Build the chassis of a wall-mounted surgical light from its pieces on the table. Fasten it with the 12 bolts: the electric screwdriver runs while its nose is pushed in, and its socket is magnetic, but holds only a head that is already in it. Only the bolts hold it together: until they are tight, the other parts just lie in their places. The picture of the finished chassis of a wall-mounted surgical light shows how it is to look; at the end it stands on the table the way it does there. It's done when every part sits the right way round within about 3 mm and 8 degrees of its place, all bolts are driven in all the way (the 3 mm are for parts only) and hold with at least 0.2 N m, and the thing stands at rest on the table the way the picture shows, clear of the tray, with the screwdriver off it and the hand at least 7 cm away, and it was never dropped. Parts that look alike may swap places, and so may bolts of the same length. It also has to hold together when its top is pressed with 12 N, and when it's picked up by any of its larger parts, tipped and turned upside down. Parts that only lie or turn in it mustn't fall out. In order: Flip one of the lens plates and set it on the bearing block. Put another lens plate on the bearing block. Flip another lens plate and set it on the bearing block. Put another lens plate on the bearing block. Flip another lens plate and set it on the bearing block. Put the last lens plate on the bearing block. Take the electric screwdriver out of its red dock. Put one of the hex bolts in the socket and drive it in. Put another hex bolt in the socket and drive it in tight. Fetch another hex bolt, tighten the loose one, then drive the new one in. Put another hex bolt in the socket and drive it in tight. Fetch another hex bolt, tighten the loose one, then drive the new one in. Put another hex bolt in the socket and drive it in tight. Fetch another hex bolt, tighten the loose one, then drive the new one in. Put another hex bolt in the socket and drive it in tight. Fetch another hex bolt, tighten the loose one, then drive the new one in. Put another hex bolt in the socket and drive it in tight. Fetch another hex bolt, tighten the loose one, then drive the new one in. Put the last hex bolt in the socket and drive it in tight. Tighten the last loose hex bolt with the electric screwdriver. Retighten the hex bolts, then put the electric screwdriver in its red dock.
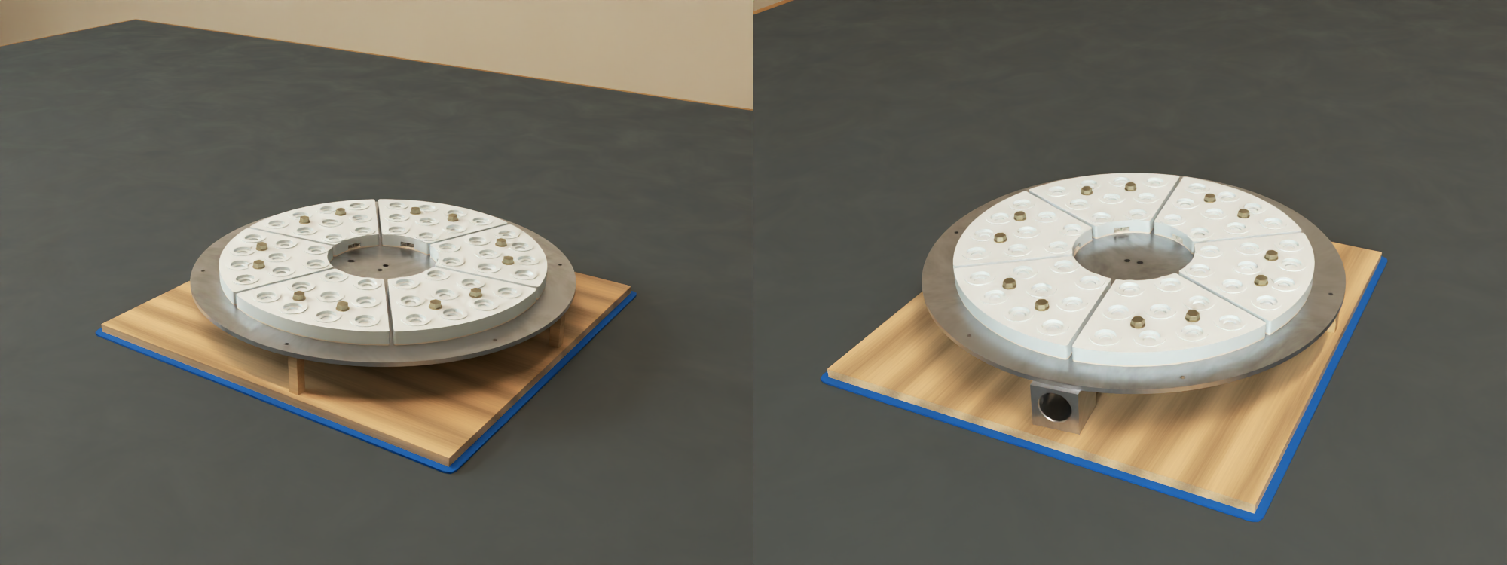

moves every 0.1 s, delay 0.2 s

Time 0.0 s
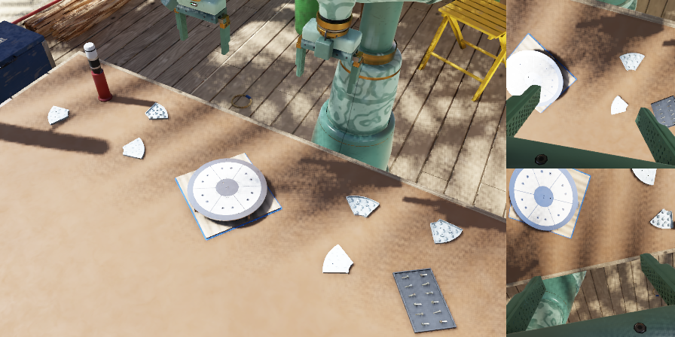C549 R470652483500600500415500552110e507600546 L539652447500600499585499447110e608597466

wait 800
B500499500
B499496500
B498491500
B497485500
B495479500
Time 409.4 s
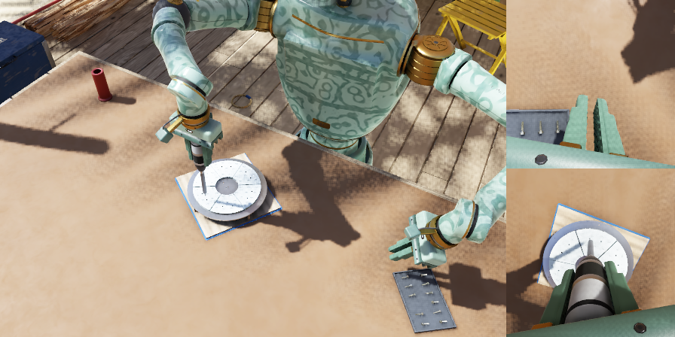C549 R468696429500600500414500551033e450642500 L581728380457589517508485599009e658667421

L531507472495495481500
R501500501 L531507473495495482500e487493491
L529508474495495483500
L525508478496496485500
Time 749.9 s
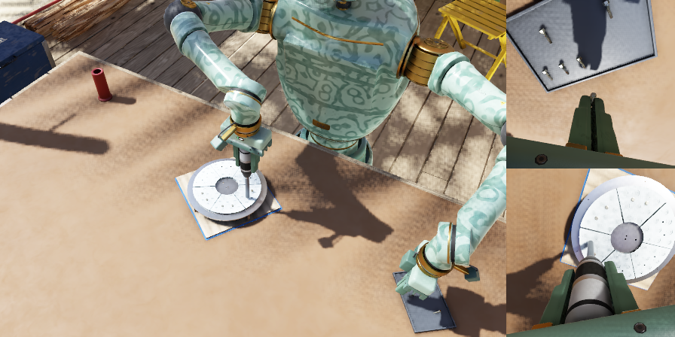C549 R496704430501600500414501551033e458640492 L582734364477597507450494414002e639659411

L490496513498517509500
R499505500 L490496513497517509500
L490497513496517510500
L489496512495516510500
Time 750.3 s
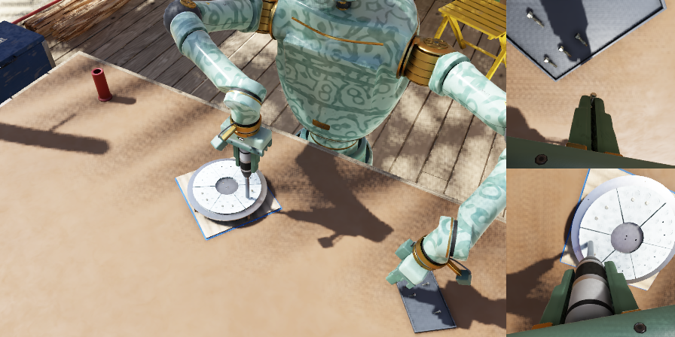C549 R496704430501600500414501551033e458640492 L578733369468594512431485429002e643661412

R500505501 L489497513495516510500
L489496513496516510500
L489496513496516510500
R500505500 L489496514496516510500
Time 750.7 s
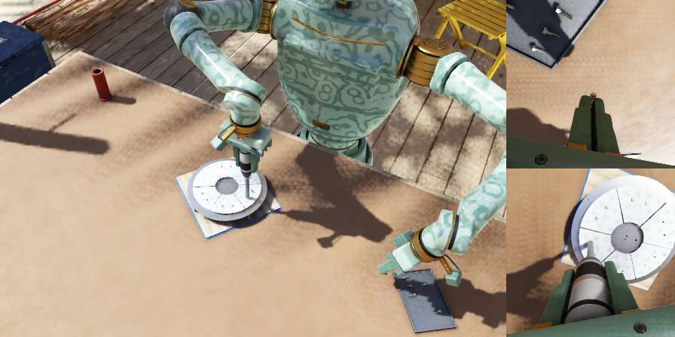C549 R496704430501600500414501551033e458640492 L573732374458590515420471448002e646663414

L490496514495516510500
R500505500 L490496513494516510500
L490496513494515510500
L489496513493514510500
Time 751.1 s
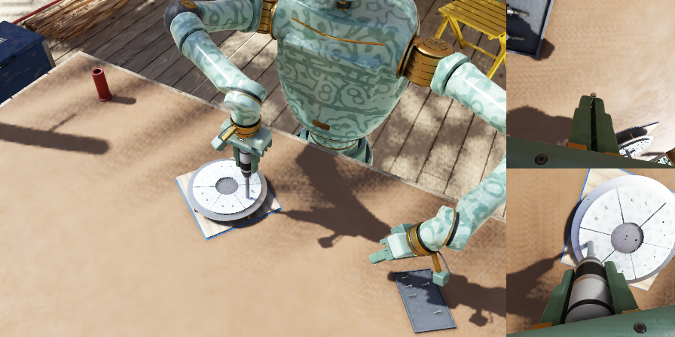C549 R496704430500600500414500551033e458640492 L569730380449584520415456470002e649665415

L490496513492514511500
L490496513492514511500
R500505501 L490496513492513511500
L489496513492513512500
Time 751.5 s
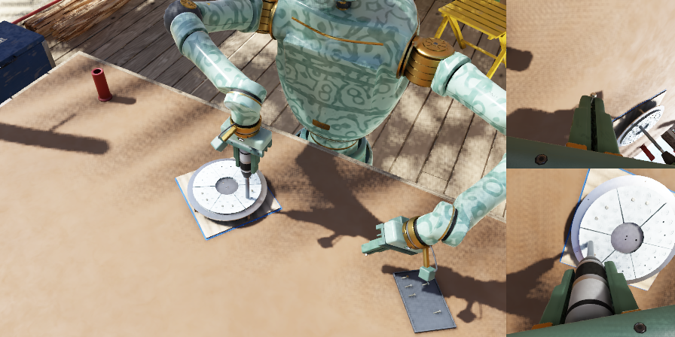C549 R496704430500600500414500551033e458640492 L564728385441578523419441494002e651667417

L489496514491513512500
L489496513491513511500
R499504500 L490496513491513511500
R499500500 L490496513492513512500
